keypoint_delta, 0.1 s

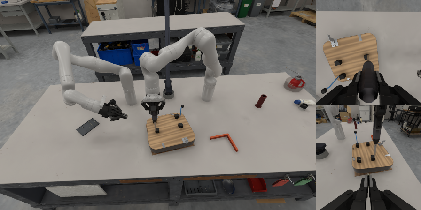R -252 715 630, 83 56 2, 2 0 -100, 2. L -53 648 600, -1 100 -3, -100 -1 -2, 30. Camera 929, -3 71 71, 100 5 0

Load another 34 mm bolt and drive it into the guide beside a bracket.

R500500500500500495500500504 L500507499513501503491500503
